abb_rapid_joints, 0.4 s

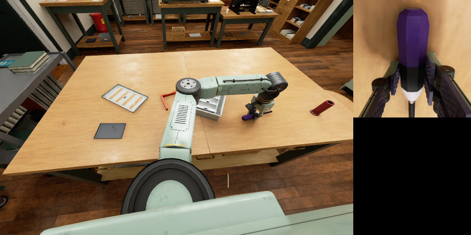R joints 11 87 88 85 -83 -80 -14, 579 -515 783, 3 -21 -98, 99 14 1, 30. Torso joints 613. Base. Head -8 54. Camera 228 -10 1333, 58 -8 -81, -14 -99 0
MoveAbsJ [10.9,86.6,87.6,85.0,-83.2,-80.3,-13.8], vmax, fine, tool0;
g_MoveTo 30.1;
Set_torso [612.8];
Set_base [0.0,0.0,0.0];
Set_head [-7.9,53.9];

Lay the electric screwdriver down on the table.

MoveAbsJ [10.9,86.5,87.4,84.9,-83.2,-80.4,-13.7], vmax, fine, tool0;
g_MoveTo 46.3;
